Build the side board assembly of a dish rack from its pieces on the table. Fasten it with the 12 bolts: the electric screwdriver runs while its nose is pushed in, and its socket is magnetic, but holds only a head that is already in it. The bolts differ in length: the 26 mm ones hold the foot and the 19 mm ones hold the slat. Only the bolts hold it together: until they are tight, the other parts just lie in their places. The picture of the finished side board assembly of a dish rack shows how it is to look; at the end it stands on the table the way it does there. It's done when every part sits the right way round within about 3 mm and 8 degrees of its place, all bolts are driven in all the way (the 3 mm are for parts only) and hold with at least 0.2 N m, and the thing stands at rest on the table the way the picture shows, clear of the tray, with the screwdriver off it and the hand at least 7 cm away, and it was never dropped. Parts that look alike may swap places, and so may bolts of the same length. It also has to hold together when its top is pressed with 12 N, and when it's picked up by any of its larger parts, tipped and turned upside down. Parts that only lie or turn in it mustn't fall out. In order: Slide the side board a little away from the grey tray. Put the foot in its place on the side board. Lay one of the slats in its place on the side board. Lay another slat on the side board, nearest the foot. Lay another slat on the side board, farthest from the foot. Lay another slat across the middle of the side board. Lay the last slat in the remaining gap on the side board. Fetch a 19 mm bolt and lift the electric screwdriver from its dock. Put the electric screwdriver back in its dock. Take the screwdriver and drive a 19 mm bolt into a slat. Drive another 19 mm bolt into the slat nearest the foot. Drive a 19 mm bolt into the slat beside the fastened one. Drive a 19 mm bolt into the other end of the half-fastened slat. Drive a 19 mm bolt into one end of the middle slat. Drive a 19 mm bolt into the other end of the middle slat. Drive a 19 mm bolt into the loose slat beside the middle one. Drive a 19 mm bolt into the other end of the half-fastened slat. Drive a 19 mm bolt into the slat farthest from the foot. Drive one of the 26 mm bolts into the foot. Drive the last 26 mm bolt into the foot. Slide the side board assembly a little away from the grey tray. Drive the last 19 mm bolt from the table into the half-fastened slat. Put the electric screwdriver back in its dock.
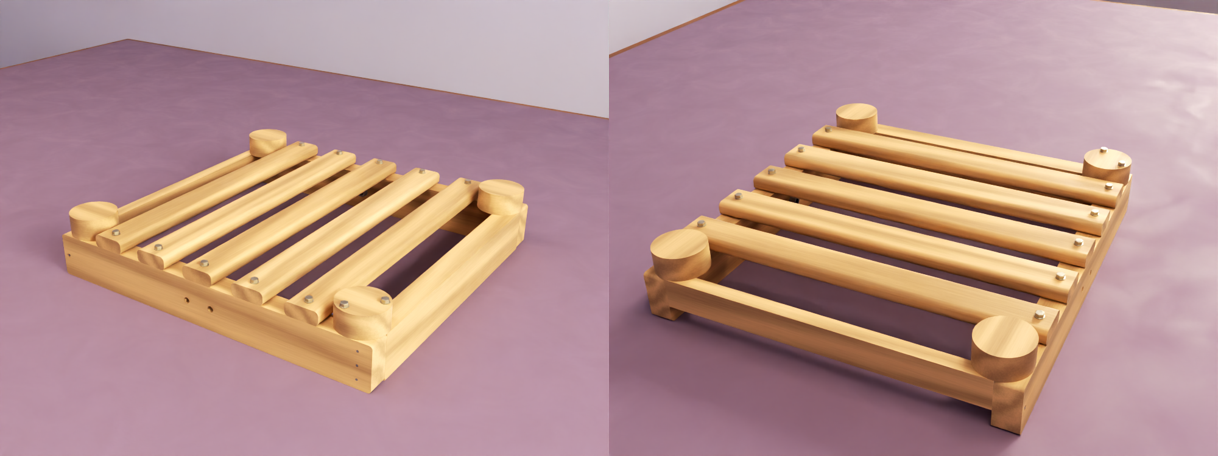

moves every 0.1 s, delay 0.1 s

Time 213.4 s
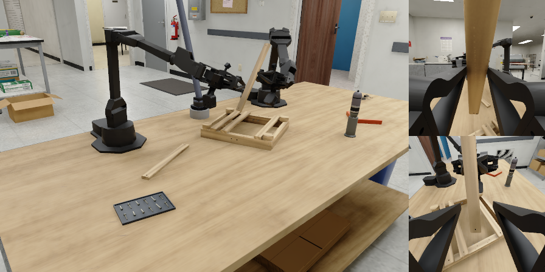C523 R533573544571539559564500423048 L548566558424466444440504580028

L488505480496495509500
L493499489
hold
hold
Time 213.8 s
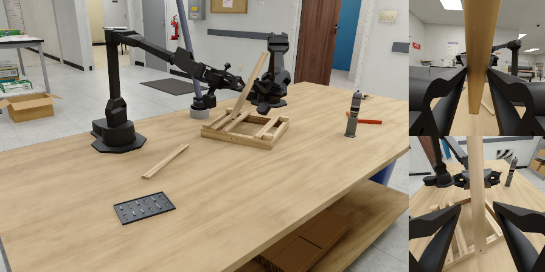C523 R533573544571539559564500423048 L546570552429461441436500577028

hold
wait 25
R499485500
R505491503499501497500
R514498507500500498500
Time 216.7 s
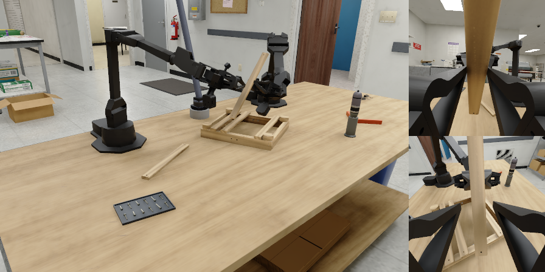C523 R534573544571539559564500423048 L546570552429460441436500577028

R521502512
R525506514
R523504513
R518501511500501498473
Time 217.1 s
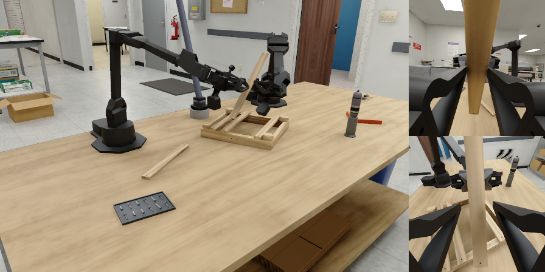C523 R539576548571539559564500423048 L546570552429460441436500577028

R512497507
R508494504
hold
hold
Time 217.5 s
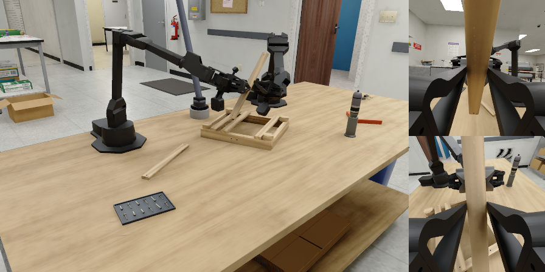C523 R541577549571539558563500423029 L546570552429460441436500577028

hold
hold
R504492501500500498490
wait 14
L498490501
hold
hold
hold
hold
hold
hold
hold
hold
L498490501498501501518
hold
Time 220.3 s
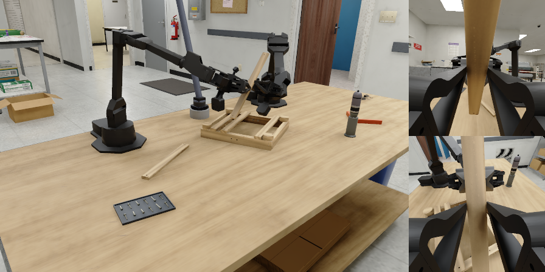C523 R542577549571539558564500423028 L546570552430460441436500577035

hold
hold
hold
hold
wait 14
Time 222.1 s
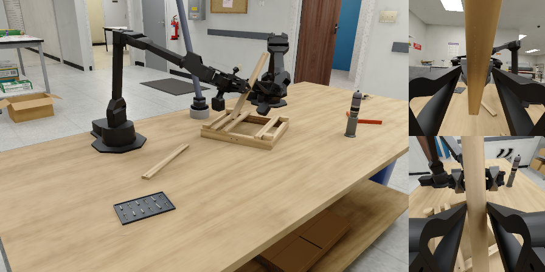C523 R542577549571539559564500423028 L546570552429460441436500577046

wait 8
L500488503497500501500
R503491501 L505481508495500501500
R501489501500500497500 L511476514494500501500
R498483499500500496500 L520478522493500500500
R493478497 L524479530493501498500
R490478495 L520481539492505493500
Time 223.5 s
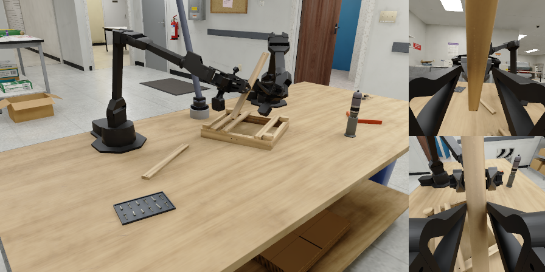C523 R542577549571539559564500423028 L550571556429460442436502577046

R487481496499499498500 L512486547493509487500
R487492505498495501500 L501491553493513479500
R489504517496491506500 L495497557493515471500
R490514531493486511500 L494504557493516465500
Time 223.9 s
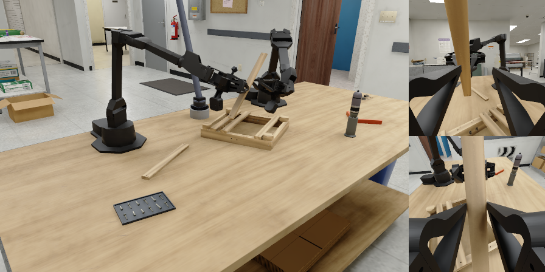C523 R539578549567542561566502425028 L551573570416474453448514584046

R492522543489482515500 L500511554493515462500
R494530548485480518500 L509516550493513460500
R496533547480479518500 L518519545492511459500
R500532542476479518500 L527520540490509458500
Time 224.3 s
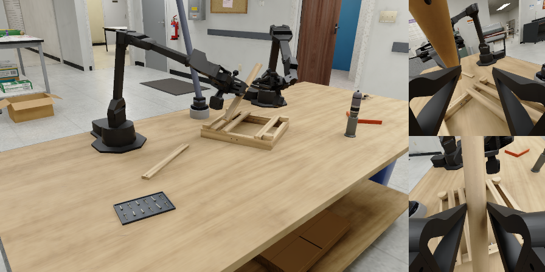C523 R536588562545562564578507438028 L550582585406510468473534590046

R505530533473481516500 L534520535489507458500
R512532523470485515500 L542517530488506458500
R517535513468489512500 L549513525488505458500
R522537506468492509500 L557509521487505458500
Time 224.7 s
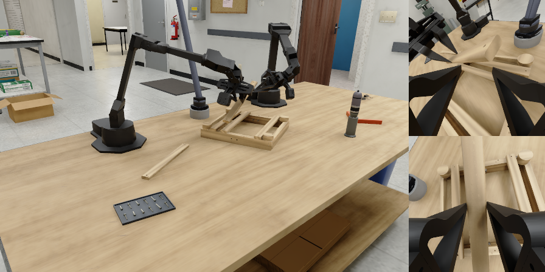C523 R538600571520586547587507451028 L561591595417549474500548588046

R523537501472495506500 L563505517487504458500
R521533500479497503500 L569499514486503458500
R516529500485499501500 L574493511486503458500
R510523500 L578486509486502458500
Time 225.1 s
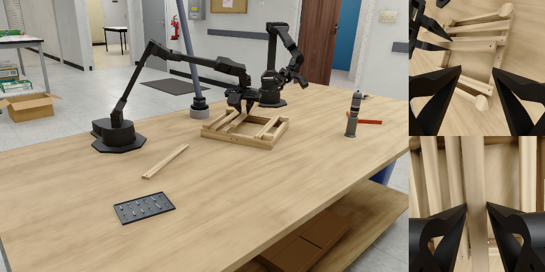C523 R544613571511596524588501453028 L580595601444578471528550582046

R506518501 L580481507487502458500
R505510501499500498500 L580473505488501459500
R502506501 L578467504488501460500
L574461503489500463500
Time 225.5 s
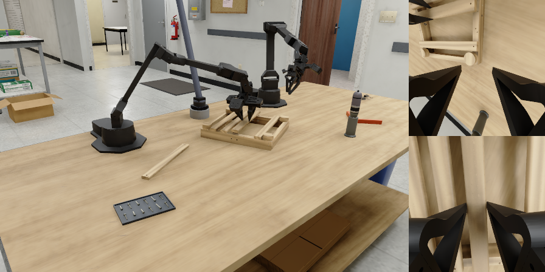C523 R545619571512597521588500453028 L603594604480592466550540577046

L566459503490500467500
L553462502492499474500
L539467501493499481500
L523474500
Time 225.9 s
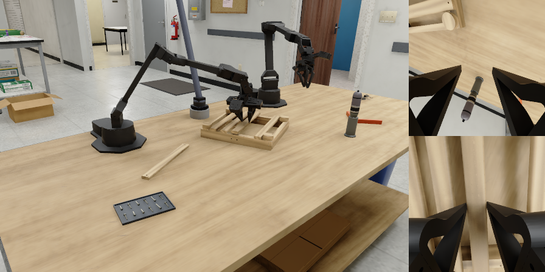C523 R545619571511597521588500453028 L620587606507592462560527575046

hold
L506482498495500496500
hold
hold
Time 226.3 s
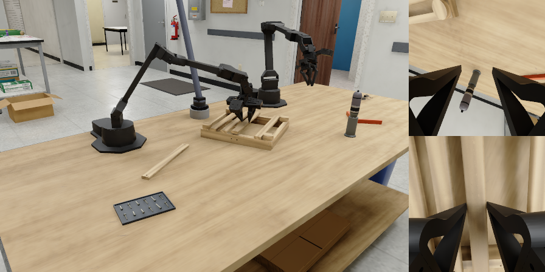C523 R545619571511597521588500453028 L623586606511592462561524575046

hold
hold
hold
hold
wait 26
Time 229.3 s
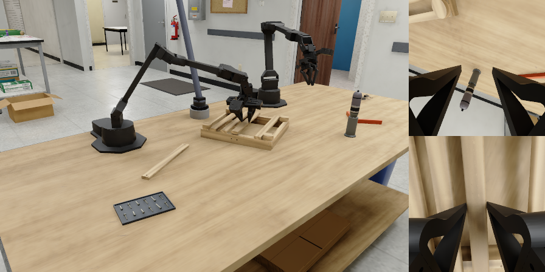C523 R545620571511597521588500453028 L623586606511591461561524575046

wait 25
R503492502
R503488503500500496500
R504487504
hold
hold
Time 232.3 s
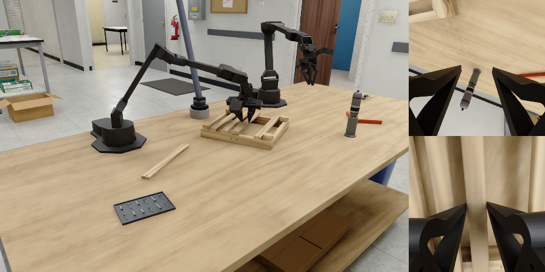C523 R545620571512597520588499453028 L623586606511591461561524575046

R503487502501500497500
hold
hold
hold
hold
hold
hold
hold
hold
hold
hold
hold
hold
hold
L501487499
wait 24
R503488501
R504492500500500497500
R504496499
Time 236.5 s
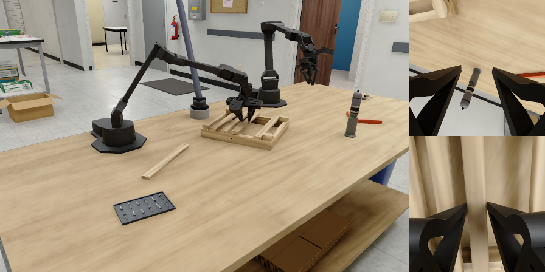C523 R545620572512597521588499453028 L623585606512591461561525575046

R504500499500500498500
R503503499500500499500
hold
R502501499
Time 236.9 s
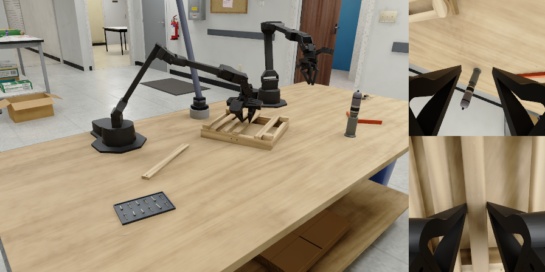C523 R545620572512597521589499453028 L623585606512591461561525575046

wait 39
R501501499
R500500499500501501500
hold
R499500499
hold
hold
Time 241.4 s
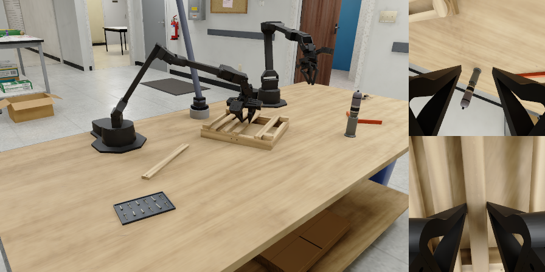C523 R545621572511597521588499453028 L623585606512591460561525575046

R501498499
hold
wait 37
R501498499500500500514
R501498499500500500508
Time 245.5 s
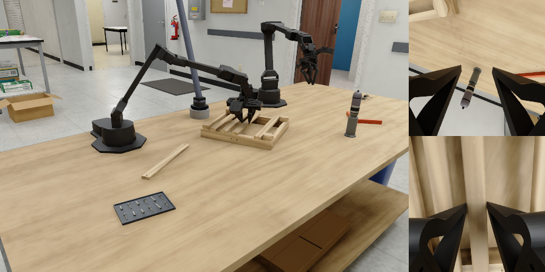C523 R545621572511597521588500453034 L623585606512591460561525575046

hold
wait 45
R502491500500500498500
R503478501500500496500
R504461502501500494500
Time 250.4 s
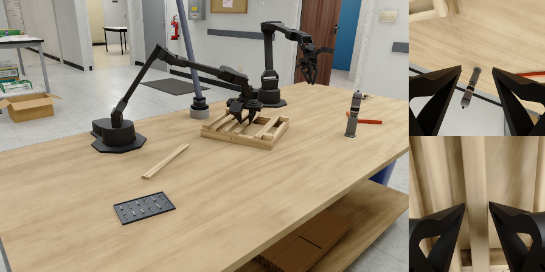C523 R545622571510597520589500453036 L623585606512591460561525575046

R503446501501500492500
R501433497500500491503
R494430488498501491500
R484436477496501493505
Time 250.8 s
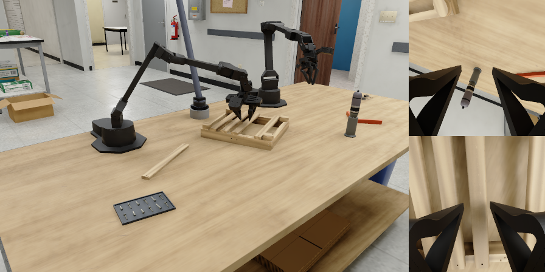C523 R543613571512597519589499454039 L623585606512591460561525575046

R474448464494502494500
R464461454492502496504
R457470449490502497500
R454475447489502497500
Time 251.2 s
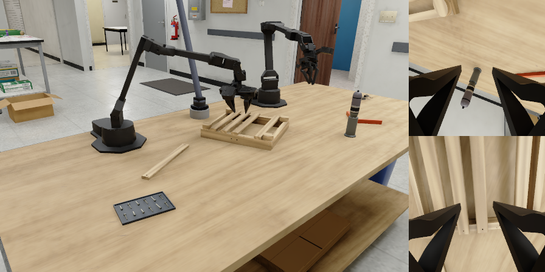C523 R534605559512599511588495452048 L623585606512591460561525575046

R452481447489501498500
R451487446489501498500
R451495446489501499500
R451501447489501499505
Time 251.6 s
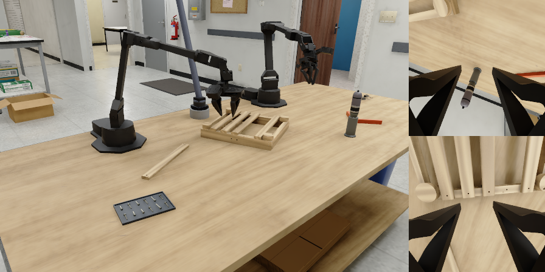C523 R518605543509600500588492452048 L623585606512591460561525575046

R451504448489500500500
R450504449489499500500
R449505449490499501497
R447505450490499502500
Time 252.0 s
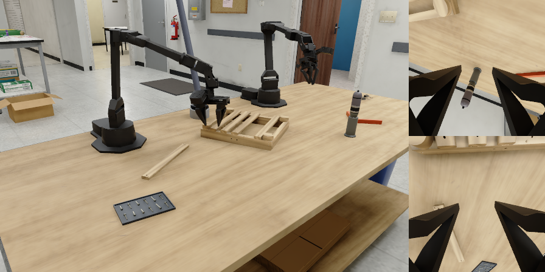C523 R503609527505599489588490454052 L623585606512591460561525575046

R445506451491499503500
R444506453491498504500
R443507455492498504500
R443509457492498505500
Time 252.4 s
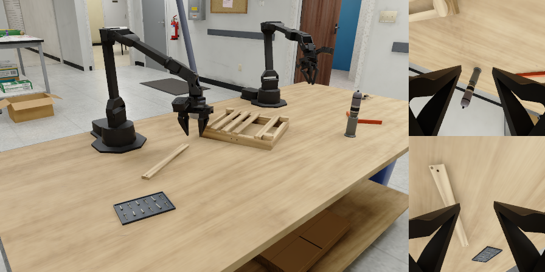C523 R485614513498598481590493457050 L623585606512591460561525575046

R445511460493498505500
R450514465494498505500
R461518474496499505500
R472521483498499504500
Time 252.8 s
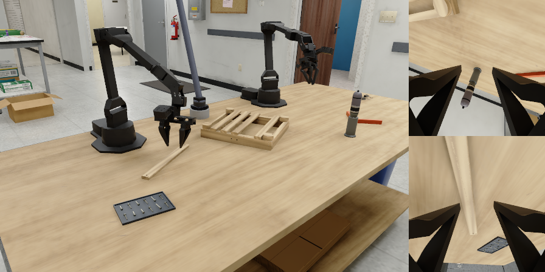C523 R469620502491596475591498459050 L623585606512591460561525575046

R484519491
R491517496
R496512499
hold
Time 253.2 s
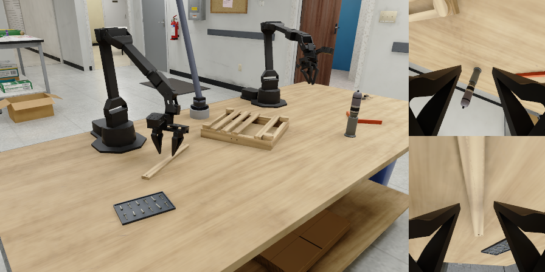C523 R465625500489596475592500460050 L623585606512591460561525575046

hold
hold
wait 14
R500500499
hold
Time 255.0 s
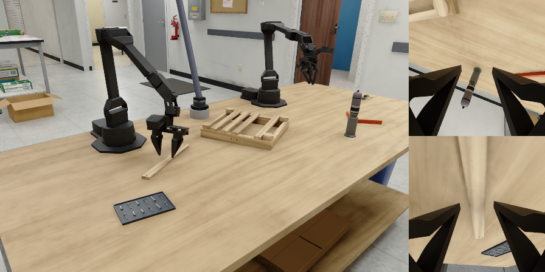C523 R465626500489596475592500460050 L623585606512591460561525575046

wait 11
R500503499
R500507498
R500512498500501500500
R499514498
R499512498500501501500
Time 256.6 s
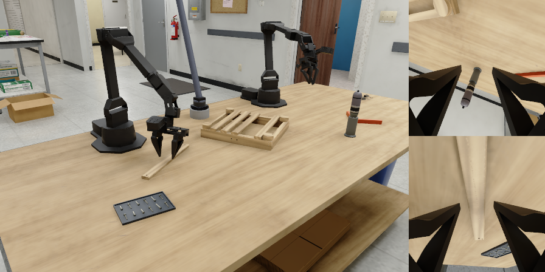C523 R465628500489596475591500459050 L623585606512591460561525575046

R499508499
hold
R499502499500500500470
hold
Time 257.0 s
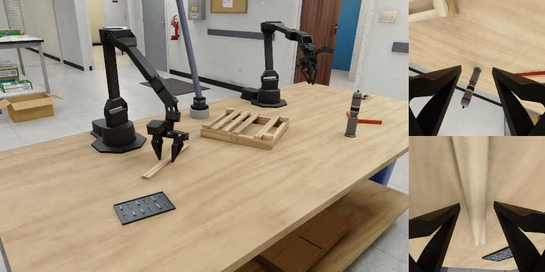C523 R465630499488596475591501459049 L623585606512591460561525575046

hold
hold
hold
hold
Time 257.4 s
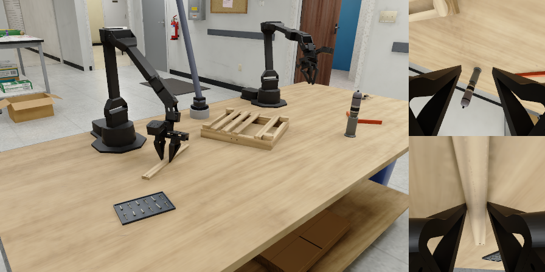C523 R465630499488596475591500459028 L623585606512591460561525575046

hold
hold
hold
hold
hold
hold
R500500500
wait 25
R502494499499500499500 L497493496497499501500
R505483497498500497500 L491496490496499504500
R507472497498500496500 L479498482495497511500
R509462498498500495500 L466500474493495517500
R514454502500501495500 L453500468492492524500
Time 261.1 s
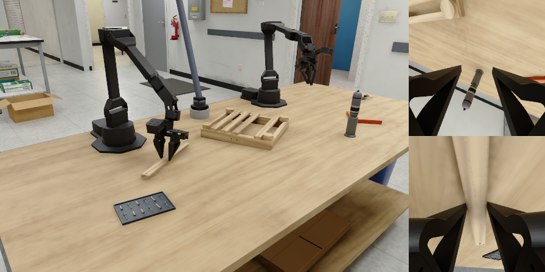C523 R465627499488596475591500459028 L618585603505591458556532576046

R518449509504502494500 L444498463492490529500
R525445517509503493500 L438496462493489533500
R532441525514503491500 L434494462494488535504
R539444531518502490500 L433491463496488536500
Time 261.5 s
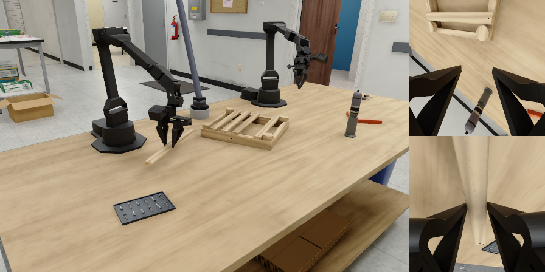C523 R471612505491599487589502455028 L598586591477584451528554579050

R543449536521499490500 L433488463497487536500
R545456542523497488500 L436485463499487537497
R547465548525495485500 L439482464501486537500
R548475553527495482500 L443480465503486538500
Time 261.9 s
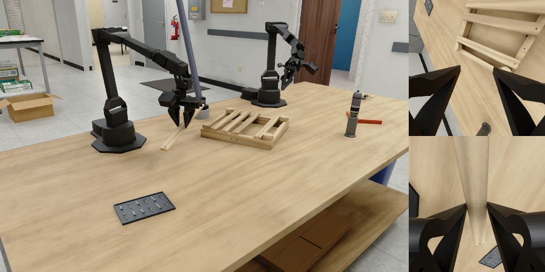C523 R483601516501600508590502457028 L582583582456573448498558582047

R551480555528495479500 L445477465504487538500
R552480555528497478500 L447475465505487538500
R555476554528498476500 L450472465506487537500
R556470552528500475500 L454470464507488537500
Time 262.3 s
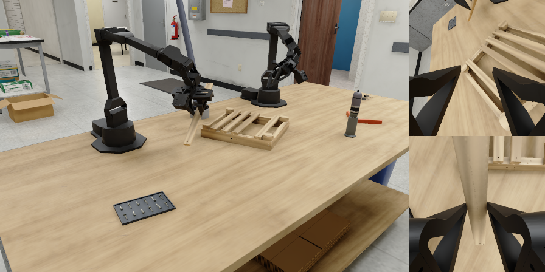C523 R497596533521590538592495461028 L566578572438555444465544583047

R556464550529502474500 L457467463508488537504
R556458546529504474500 L462466464508489536500
R556452540529506474500 L465467467508490534497
R556450533529508474500 L472471472506492529500
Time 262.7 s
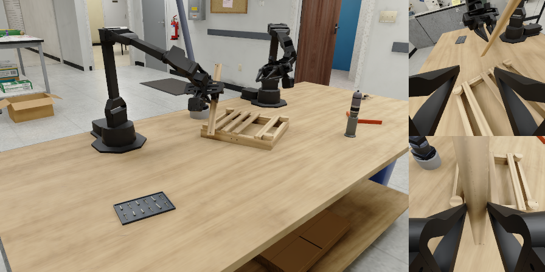C523 R515585549545562564588483455028 L554570561427532440441513580048

R555450527530510475500 L479477478504494522500
R553459519531512479500 L487482485502496514500
R551471511533514483500
R549485502533516488500
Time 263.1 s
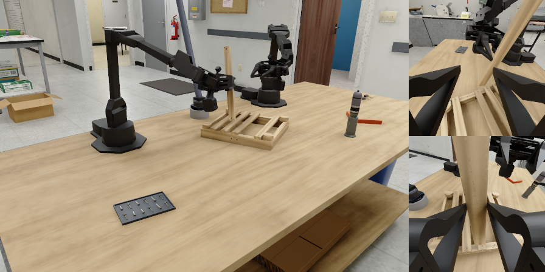C523 R529576555561532572579482441028 L550567557425524439437501578048

R547496494531517491500
R540503489526516494500
R531505488520513496500
R521503491513509498500
